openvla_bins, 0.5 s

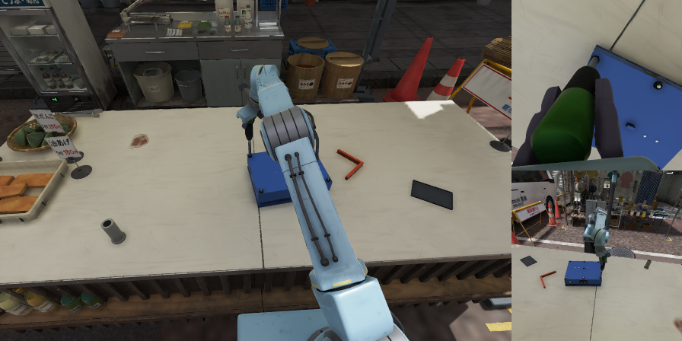R -17 -186 920, -24 49 84, 66 -55 51, 30. Base. Camera 789, 0 -70 -72

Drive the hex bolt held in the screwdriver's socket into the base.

130 128 127 128 128 128 0 128 128 128
